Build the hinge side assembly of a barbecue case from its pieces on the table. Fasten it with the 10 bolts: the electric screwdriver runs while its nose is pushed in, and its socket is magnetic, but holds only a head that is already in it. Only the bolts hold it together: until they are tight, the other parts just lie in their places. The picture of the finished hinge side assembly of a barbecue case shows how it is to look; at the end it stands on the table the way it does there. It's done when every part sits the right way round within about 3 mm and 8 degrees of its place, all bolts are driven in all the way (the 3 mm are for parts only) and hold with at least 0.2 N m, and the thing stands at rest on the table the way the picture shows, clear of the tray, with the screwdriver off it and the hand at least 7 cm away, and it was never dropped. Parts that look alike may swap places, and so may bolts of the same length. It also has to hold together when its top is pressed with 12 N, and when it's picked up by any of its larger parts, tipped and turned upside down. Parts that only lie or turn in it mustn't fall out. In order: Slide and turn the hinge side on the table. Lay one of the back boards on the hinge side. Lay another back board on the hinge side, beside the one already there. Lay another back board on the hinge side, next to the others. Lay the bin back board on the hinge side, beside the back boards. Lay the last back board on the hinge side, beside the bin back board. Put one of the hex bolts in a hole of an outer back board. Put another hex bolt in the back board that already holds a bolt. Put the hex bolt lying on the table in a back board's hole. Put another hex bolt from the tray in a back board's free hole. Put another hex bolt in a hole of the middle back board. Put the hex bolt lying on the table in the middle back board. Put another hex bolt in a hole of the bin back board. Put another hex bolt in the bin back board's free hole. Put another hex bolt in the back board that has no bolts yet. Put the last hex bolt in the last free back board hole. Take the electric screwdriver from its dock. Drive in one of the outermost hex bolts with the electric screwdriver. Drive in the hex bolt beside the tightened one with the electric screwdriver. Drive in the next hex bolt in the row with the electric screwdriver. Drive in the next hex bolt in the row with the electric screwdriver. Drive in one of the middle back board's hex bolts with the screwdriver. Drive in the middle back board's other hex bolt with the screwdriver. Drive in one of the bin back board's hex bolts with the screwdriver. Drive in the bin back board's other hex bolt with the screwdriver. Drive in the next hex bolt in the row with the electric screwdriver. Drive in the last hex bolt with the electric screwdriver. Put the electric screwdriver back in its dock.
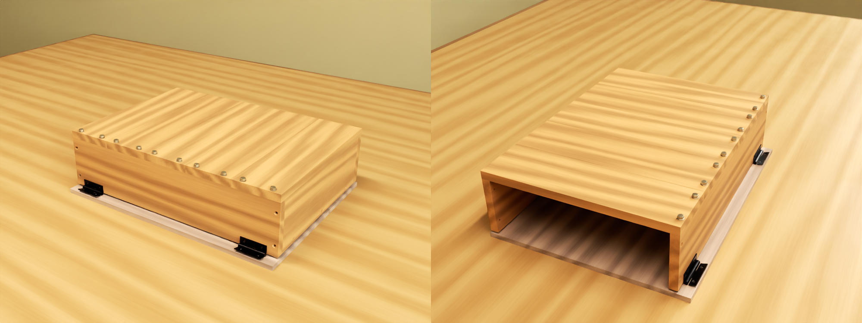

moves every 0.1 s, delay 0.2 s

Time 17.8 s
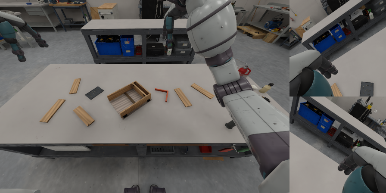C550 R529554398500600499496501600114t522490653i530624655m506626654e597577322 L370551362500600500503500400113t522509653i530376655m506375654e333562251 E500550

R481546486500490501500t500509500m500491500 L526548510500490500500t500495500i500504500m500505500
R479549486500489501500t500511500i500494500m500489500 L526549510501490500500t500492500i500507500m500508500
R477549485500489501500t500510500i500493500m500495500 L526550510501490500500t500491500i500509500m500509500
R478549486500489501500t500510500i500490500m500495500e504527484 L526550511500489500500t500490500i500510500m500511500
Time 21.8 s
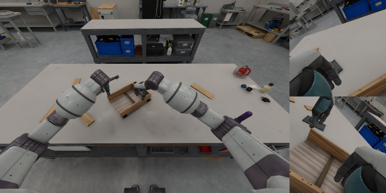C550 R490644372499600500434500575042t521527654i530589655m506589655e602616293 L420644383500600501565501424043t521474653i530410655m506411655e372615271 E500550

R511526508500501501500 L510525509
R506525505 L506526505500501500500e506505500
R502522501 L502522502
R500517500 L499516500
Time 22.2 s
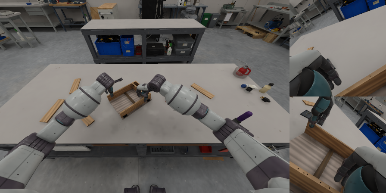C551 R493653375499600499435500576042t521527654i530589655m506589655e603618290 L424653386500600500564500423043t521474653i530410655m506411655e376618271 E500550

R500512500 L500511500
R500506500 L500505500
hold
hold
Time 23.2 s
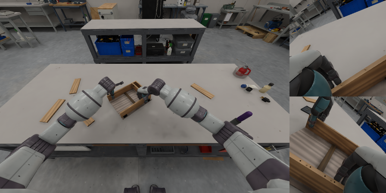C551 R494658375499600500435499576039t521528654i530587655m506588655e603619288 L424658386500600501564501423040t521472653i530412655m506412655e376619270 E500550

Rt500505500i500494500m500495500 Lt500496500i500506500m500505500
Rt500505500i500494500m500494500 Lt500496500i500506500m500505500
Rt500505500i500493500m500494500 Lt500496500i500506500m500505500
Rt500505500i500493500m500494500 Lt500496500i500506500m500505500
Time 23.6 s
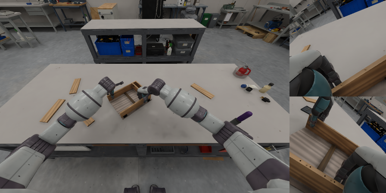C551 R494658375499600500435499576024t522536654i530580655m506581655e603619288 L424658386500600501564501423027t522466653i530419655m506418655e376619270 E500550

Rt500505500i500493500m500494500 Lt500495500i500506500m500505500
Rt500505500i500493500m500494500 Lt500495500i500506500m500506500
Rt500505500m500494500 Lt500495500i500506500m500506500
R500500500t500506500i500498499m500494500 Lt500495500i500506500m500506500
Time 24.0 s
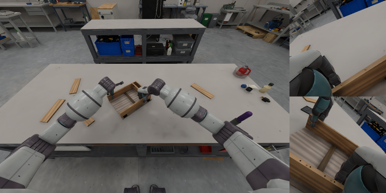C551 R494658375499600500435499576011t522542654i530572655m506574655e603619288 L424658386500600501564501423015t522461653i530426655m506425655e376619270 E500550

Rt500503499i500495498m500499499 Lt499495500i500501500m500506500
Rt500509497i500491497m500497498 Lt500499499i500503499m500501499
Rt501515495i500487496m500495497 Lt500493497i500507497m500503498
Rt501517494i499486495m500494497 Lt501487496i500512496m500505497
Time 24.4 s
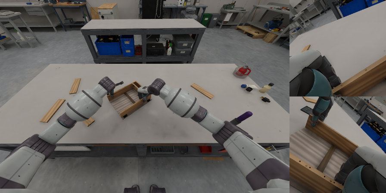C551 R494658375499600500435499576006t522544654i530570655m506571655e603619288 L424658387500600501564501423007t522457654i530429655m506430656e376619270 E500550

Lt501484495i500514495m500506497
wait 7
R500500499 Lt502485495
R497500495500501500500 L499499500500502500500
R494499490500504500500 L496499500500504500500
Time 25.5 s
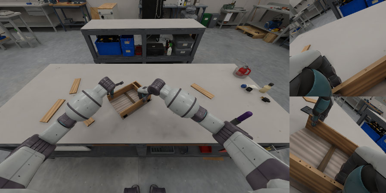C551 R494658375499600500435499576004t521545653i529569655m505570655e603619288 L424658386500600501564501423005t522455653i531431655m506430654e376619270 E500550

R487499481500507500500e494509494 L492499500500507500500
R481499474500510500500t503516494 L488499499500510500500
R475499467500512500500 L485500499500513500500
R472499464500515499500 L485500499500515500500
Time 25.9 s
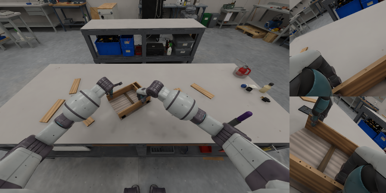C551 R489658369498600500442499582004t521545653i529569655m505570654e600623285 L421658386499600500557501418005t522456653i531431655m506430654e372617268 E500550

R471499463500516499500 L487500501500516500500t501484495
R471499465500516500500 L489500502501517499500
R471499466500516500500 L492500503501517499500
R470499466500517499500e462520489 L493500503500517499500e482483494
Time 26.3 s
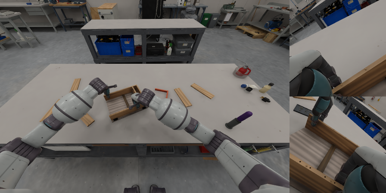C551 R479658355499600500461499592005t521545653i529569655m505570654e590632279 L416658387499600501537501407005t522456653i531431655m506431654e364611264 E500550

R468499466500517499500 L495500502500517500500
R469499469500517499500 L496499502500516499500
R471499472500515500500 L497500501500515499500
R475499476500512500500 L498500501500513499500
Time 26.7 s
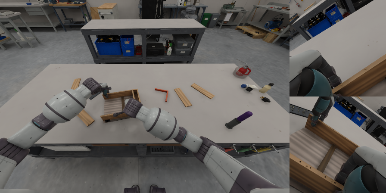C551 R468658343499600501484499599004t521545653i529569655m505570654e575640274 L414658388499600501515501401005t522456653i531431655m506431654e358605262 E500550

R482499483500509499500 L499500500500509500500
R488500489499506499500e483503499 L500500500500505500500
hold
L500500500500501499500
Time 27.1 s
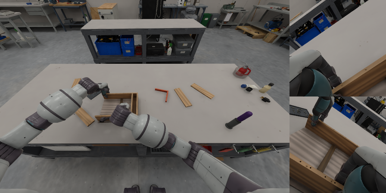C551 R461658336500600501498499600004t521545653i529569655m505570654e564644271 L414658388499600501501501400005t522456653i531431655m506431654e356603262 E500550

hold
hold
hold
hold
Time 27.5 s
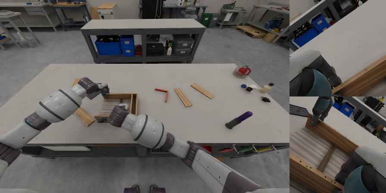C551 R460658335500600500498500600005t521545653i529569655m505570654e563644271 L414658388500600501500501400005t522456653i530431655m506431654e356603261 E500550

hold
Rt503516495 Lm501504499
hold
Li498512495
hold
Lt502483494
hold
Rt502510497i500492497m500497498 Lt501490497i500507498m500502499
Rt500502500i500499500m500499500 Lt500498500i500501500m500501500
Rt500499500i500501500m500501500 Lt500501500i500499500m500499500
hold
R499500499t500499500i500500499m500501500 Lt500501500i500499500m500499500
Rt500499500i500500499 Li500499500m500499500
Rt500496500i500503500m500504500 Lt500504500i500496500m500495500
Rt501492500i500510499m500508499 Lt500508500i500491500m500491500
Ri500511499m501509499
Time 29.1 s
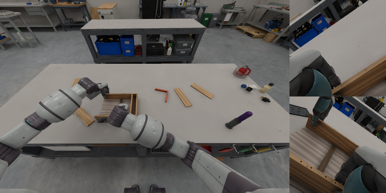C551 R460658335500600500498500600009t521543653i529572655m505573655e563644271 L414658388500600501500501400009t521459654i529429655m506429655e356603261 E500550

Rt501496500i501506500m500505500 Lt500503500
Rt500499500 Li501498500
Ri500498500
Rm500499500
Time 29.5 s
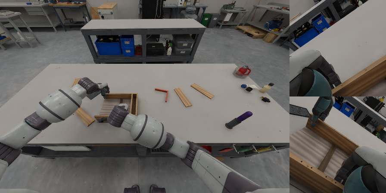C551 R460658335500600500498500600025t521536653i530582655m506581654e563644271 L414658388500600501500501400025t521465653i529420655m506420655e356603261 E500550

Ri500499500 Lm499499500
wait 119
R500499500t500498500i500502500m500502500 L500499500t500501500i500498500m500499500
R500494500t500495500i500505500m500505500 L500496500t500502500i500497500m500498500
R500486500t500498500i500502500m500502500 L500492500t500501500i500498500m500499500
R500476500t500496500i500504500m500504500 L500486501t500504500i500496500m500496500
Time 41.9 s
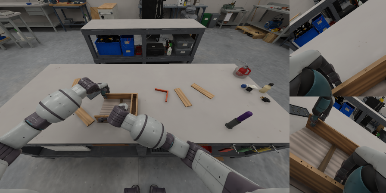C551 R460658335500600500498500600026t521535653i530581655m505581654e563643271 L414658388500600501500501400026t521465653i530419655m505419655e355602261 E500550

R502470500t500494500i500505500m500506500 L500481501t500501500i500499500m500499500
R510469501500501500500e500494511 L499478500t500504500i500496500m500496500
R521473503500502500500 L499478499t500501500i500500499m500499500
R535479506500503500500 L498478499t500504500i500496500m500496500
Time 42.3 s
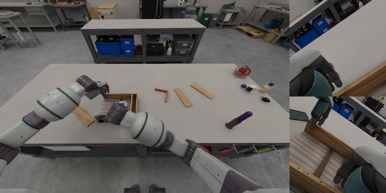C551 R461648335499600500498500600037t521529653i530587655m505587654e561642275 L414652388500600501500501400031t521468653i530416655m505416655e354600262 E500550

R545485507500504499500i500501500 L496478499499499501500t500504500i500496500m500496500
R551489508501505499500e537495497 L489480498499498501500
R551490508501505500500 L482482495498496501500
R552491508500505500500 L477484493497496501500
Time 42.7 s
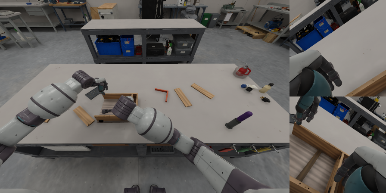C551 R476640337500600501503499600042t521527653i530589655m505590654e572640274 L412643388500600500501500400039t521472653i530412655m505412655e352597262 E500550

R552491507500505499500e537494492 L475485493497495501500
R552491507500505499500 L473485493497495502500
R552490508500505499500 L473485493496495502500e488483495
R553490508500505499500 L474484493496495502500
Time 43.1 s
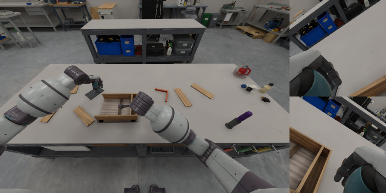C550 R497636341500600502510498600043t521527653i530589655m505590654e588638271 L403637385498600497507497400041t521473653i530411655m505411655e348591260 E500550

R553490508501505499500e539487488 L474484493497495501500
R553491508501505499500 L474485493497495501500
R553490508500505499500 L473485493497495502500
R553491508500505500500e536486485 L473485493497495502500
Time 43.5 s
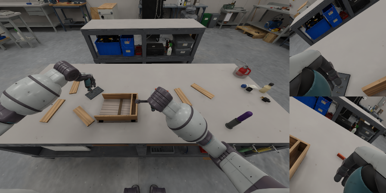C551 R518632344500600503516497599043t521527653i530589655m505590654e603633266 L392630382497600493514493401042t521473653i530411655m505411655e343585257 E500550

R552490509501505500500 L474485493497495502500
R553491508501505499500 L474485493496495502500
R553490508500505499500 L474485493496495501500
R553490508500505499500e533481483 L474484493497495501500
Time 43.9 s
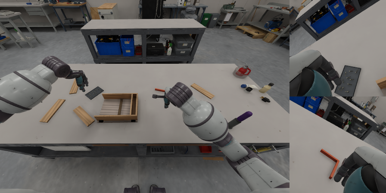C551 R540628348500600503523497597043t521527653i530589655m505590654e618628259 L381624379495599488522490403042t521473653i530411655m505411655e340579255 E500550

R553490508501505500500 L474484493497495502500
R553490508501505500500 L474485493497495502500
R553491507501505500500 L473485493497495502500
R553490507501505499500e528479483 L473485493497495502500
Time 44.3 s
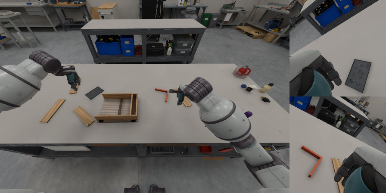C551 R562624351500600504530496595043t521527653i530589655m505590654e631620252 L371618375494598484528486405042t521473653i530411655m505411655e338574253 E500550

R553490507500505499500 L474486493496495502500
R553490508500505499500 L474486493496495501500
R553490508501505500500 L474484493497495501500
R554491507501505500500 L474485492497495502500
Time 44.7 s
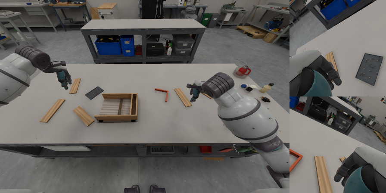C550 R583620354501600504536496593043t521527653i530589655m505590654e641612244 L360612372494598479535482408042t521473653i530411655m505411655e335570251 E500550

R553491507501505499500 L474485492497495502500e496487496
R550491507501505499500 L475486493497496502500
R544491507501505499500 L477487494497496502500
R533495505500504500500 L483492496498497501500
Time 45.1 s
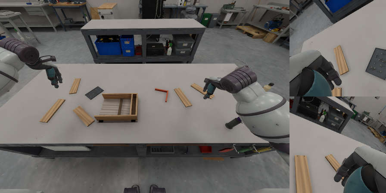C550 R605616358502600505543495590043t521527653i530589655m505590654e648605238 L349606369494597475542480412042t521473653i530411655m505411655e334565249 E500550

R521495504 L488494498499498501500
R510498501
R503500500
hold
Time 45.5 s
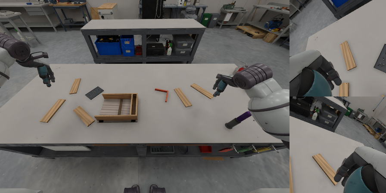C551 R617614360501600505546495588043t521527653i530589655m505590654e650602235 L342603367493596472546478414042t521473653i530411655m505411655e333564249 E500550

hold
L500500500
hold
hold
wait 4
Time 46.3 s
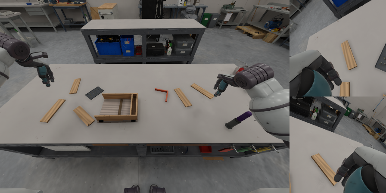C551 R617614360502600505546495588043t521527653i530589655m505590654e651602235 L342603367493596472546478414042t521473653i530411655m505411655e333564249 E500550

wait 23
L500499500
L502494498500502499500t500504500i500497500m500497500
L505487496501505499500t501500500i499500500m501500500
L510475492502510498500t500503500i500497500m500497500
L514466489503514497500t501500500i500500499m500500499
L516465486503517496500t500504500i500496500m500496500
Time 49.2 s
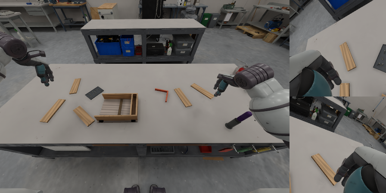C551 R617614360502600505546495588043t521527653i530589655m505590654e651602235 L345598366492596474539479410044t521474653i530410655m506410655e332561246 E500550

L517473486503518496500t500501500i499500500m501500500
L517485486503519496500t500504500i500497500m500497500
L516496486504519495500t500506500i500495500m500494500
L516508486504519495500t500509500i500491500m500491500
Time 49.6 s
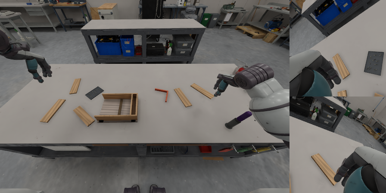C550 R617614360502600505546495588043t521527653i530589655m505590654e650602235 L351586361490598481515482403049t521477653i529407655m506407655e329553238 E500550

L517516486504518495500t500510500i500490500m500490500
L518527486503518495500
L516535487503518495500
L515543488503517495500
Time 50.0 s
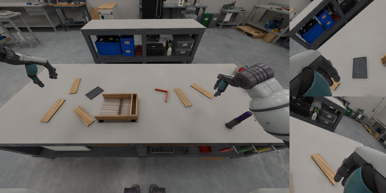C550 R617614360502600505546495588043t521527653i530589655m505590654e651602236 L358592355491599488488487402070t521487653i530397655m506397655e326540228 E500550

L513548488503516495500
L513552488503515496500
L511553489504514496500
L511555490503513496500
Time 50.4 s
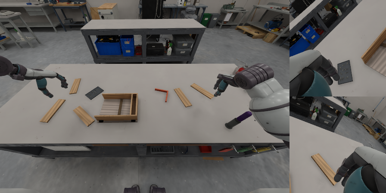C551 R617614360502600505546495588043t521527653i530589655m505590654e650602235 L364611351494600493465492407072t521488653i530396654m506396654e326534224 E500550

L509555491502511497500
L509557493502510497500
L508556493502510498500
L508554493502509498500
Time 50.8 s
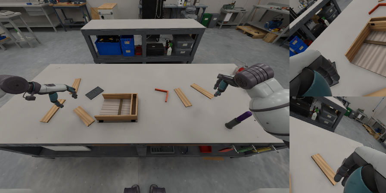C551 R617614360502600505546495588043t521527653i530589655m505590654e650602235 L369633347498600497449497414072t521488653i530396654m506396654e326540225 E500550

L508549494502508498500
L506538495502506499500
L505526497501505499500e502514504
L502513499
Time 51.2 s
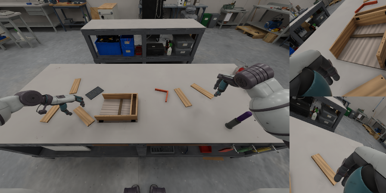C551 R617614360502600505546495588043t521527653i530589655m505590654e651602235 L372653345500600500440500420072t521488653i530396654m506396654e327552227 E500550

hold
hold
hold
hold
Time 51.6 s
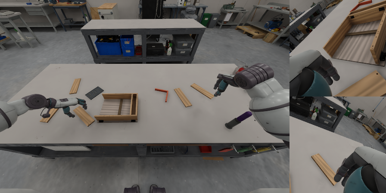C551 R617614360502600505546495588043t521527653i530589655m505590654e650602235 L373656345501600500438501422072t521488653i530396654m506396654e327553228 E500550

L500500500
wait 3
L501503500m500501500
L502510501
L502519501
L502525501t500499500
L503526501
